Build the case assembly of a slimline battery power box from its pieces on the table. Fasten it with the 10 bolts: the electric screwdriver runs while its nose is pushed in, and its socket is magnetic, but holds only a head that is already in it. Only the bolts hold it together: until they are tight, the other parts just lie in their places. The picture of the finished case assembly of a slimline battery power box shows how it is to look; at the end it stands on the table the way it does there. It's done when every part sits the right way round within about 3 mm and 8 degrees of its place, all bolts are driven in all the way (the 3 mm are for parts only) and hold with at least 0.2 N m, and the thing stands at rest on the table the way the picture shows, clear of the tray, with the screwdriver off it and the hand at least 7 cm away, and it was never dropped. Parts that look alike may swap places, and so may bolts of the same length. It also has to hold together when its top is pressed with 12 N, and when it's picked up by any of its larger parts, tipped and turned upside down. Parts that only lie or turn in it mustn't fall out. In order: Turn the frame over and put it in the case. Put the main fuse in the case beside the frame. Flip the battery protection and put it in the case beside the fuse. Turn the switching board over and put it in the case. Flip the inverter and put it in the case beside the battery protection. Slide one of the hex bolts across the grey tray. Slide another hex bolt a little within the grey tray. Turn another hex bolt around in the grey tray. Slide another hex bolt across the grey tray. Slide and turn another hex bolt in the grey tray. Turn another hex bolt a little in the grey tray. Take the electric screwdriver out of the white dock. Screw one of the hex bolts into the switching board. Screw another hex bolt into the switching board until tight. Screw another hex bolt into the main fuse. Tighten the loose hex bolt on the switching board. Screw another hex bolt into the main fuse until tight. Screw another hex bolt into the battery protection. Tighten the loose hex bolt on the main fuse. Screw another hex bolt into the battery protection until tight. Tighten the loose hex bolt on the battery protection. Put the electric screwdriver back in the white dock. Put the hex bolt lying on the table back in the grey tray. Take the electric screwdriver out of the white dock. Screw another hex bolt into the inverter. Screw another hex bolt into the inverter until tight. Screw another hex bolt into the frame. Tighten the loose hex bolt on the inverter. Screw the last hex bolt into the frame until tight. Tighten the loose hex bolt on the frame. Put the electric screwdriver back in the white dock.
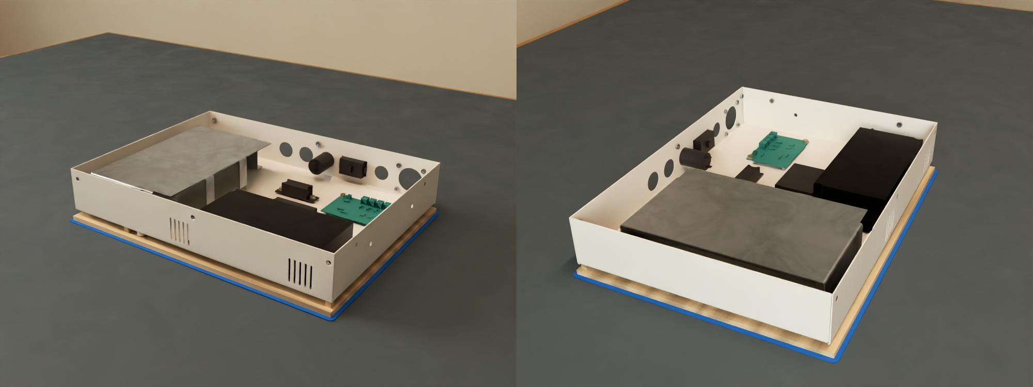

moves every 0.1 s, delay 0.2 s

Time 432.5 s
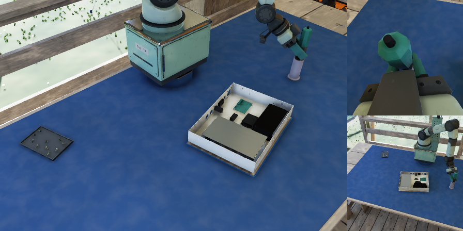C543 R631683533571567481474500403038e569564552

R500481499
R500487500
hold
R500499500
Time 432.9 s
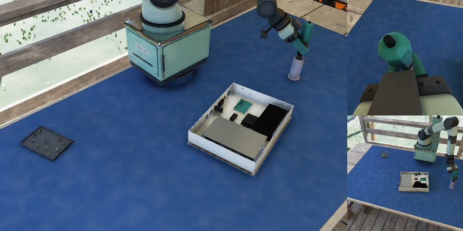C543 R631677533571567481474500403038e566559551

hold
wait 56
R500496500
R499484500
R499471499
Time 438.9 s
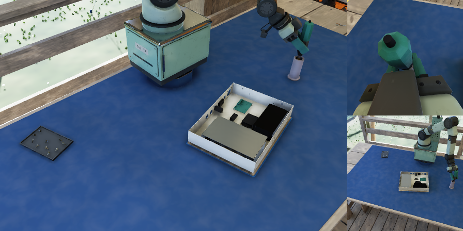C543 R631677533572567481474500403038e565559551

R500459498
R500457493499500501500
R499472473499501503500
R498490452500502505500
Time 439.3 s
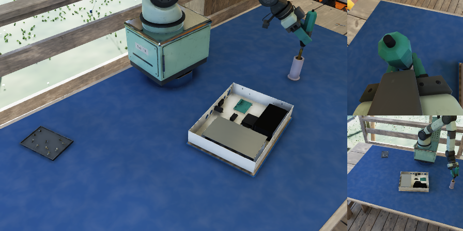C543 R631662532571567481474500403038e555548550

R497500441500503506500
R495502444500503506500
R492503445500503505500
R489503445501503505500
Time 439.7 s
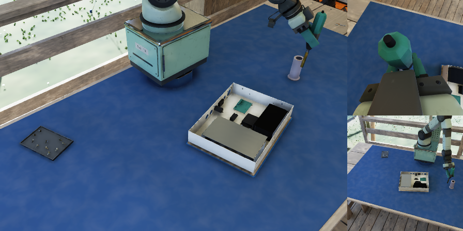C543 R629660510565573478471497404038e554546536

R488502445501503506500
R486501445500503506500
R483501445500503506500
R479501445500502506500
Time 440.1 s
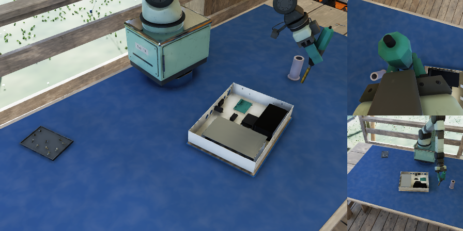C543 R624661486557579476467495406038e552546519

R477501445501502506500
R475502449501503506500
R472503449501503506500
R471503451500503506500
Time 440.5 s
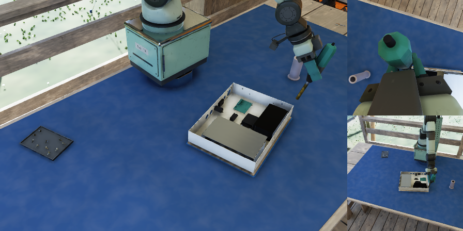C543 R615663464549584475464493407038e545547502

R468503451500503506500
R466504454501503506500
R464504455501503506500
R463504458501502506500
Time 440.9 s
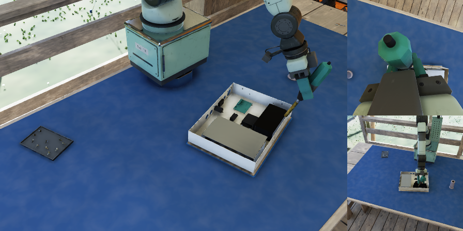C543 R601665443540588474461491408038e536549488

R460505460501502506500
R458505463501503506500
R455504464501503506500
R452505465501503506500
